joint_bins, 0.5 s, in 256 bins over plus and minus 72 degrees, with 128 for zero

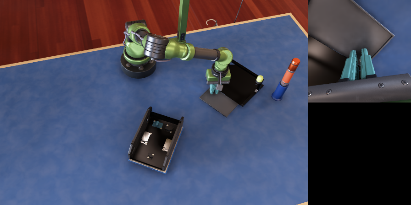R joints 3 57 70 115 -85 71 -89, 246 288 16, 0 0 -100, -20 -98 0, 11. Camera 962 -178 1086, -55 15 -82, 26 97 0

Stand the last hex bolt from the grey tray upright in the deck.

128 128 128 128 128 128 128 9
